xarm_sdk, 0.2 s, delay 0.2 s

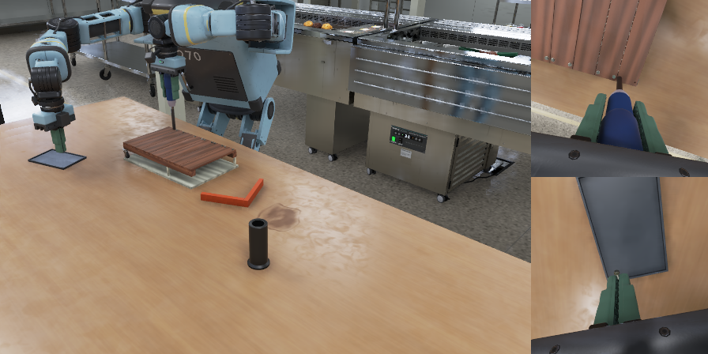R 635 -183 59, 0 0 -100, -100 0 0, 2. L 364 36 177, 0 1 -100, -21 -98 -1, 34. Base. Camera 1590 935 619, -81 -38 -44, -42 91 0
right.set_servo_cartesian([635.1, -183.4, 59.3, -179.9, 0.0, -90.2])
right.set_gripper_position(15)
left.set_servo_cartesian([363.7, 35.7, 176.7, -179.5, 0.0, -12.4])
left.set_gripper_position(263)
base.move(0.0, 0.0, 0.0)

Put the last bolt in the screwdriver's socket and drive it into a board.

right.set_servo_cartesian([645.3, -178.7, 72.5, -172.6, 0.1, -82.8])
right.set_gripper_position(22)
left.set_servo_cartesian([374.0, 34.8, 183.3, -180.0, 5.3, -12.8])
left.set_gripper_position(156)
base.move(0.1, 0.2, 0.0)
